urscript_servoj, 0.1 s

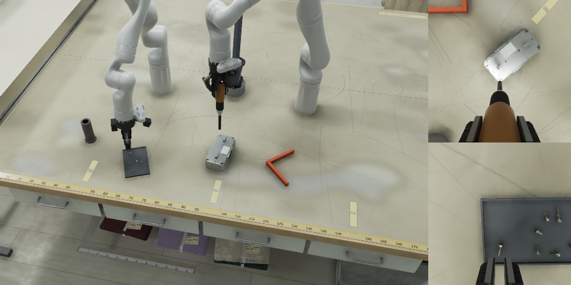R joints 12 34 15 113 -9 33 -58, 477 -339 66, 3 -6 -100, 92 39 0, 10. L joints 54 18 7 90 -2 71 -89, 342 3 277, 1 0 -100, 67 -74 0, 36. Camera 1592 259 1328, -68 -15 -72, -21 98 -1
servoj([0.2041, 0.5977, 0.2612, 1.9672, -0.1596, 0.5715, -1.0190]) # right
rq_move(225) # right
servoj([0.9508, 0.3185, 0.1268, 1.5752, -0.0389, 1.2453, -1.5549]) # left
rq_move(147) # left

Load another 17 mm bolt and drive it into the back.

servoj([0.2039, 0.5990, 0.2611, 1.9653, -0.1598, 0.5713, -1.0186]) # right
servoj([0.9507, 0.3176, 0.1269, 1.5733, -0.0388, 1.2482, -1.5549]) # left
rq_move(254) # left
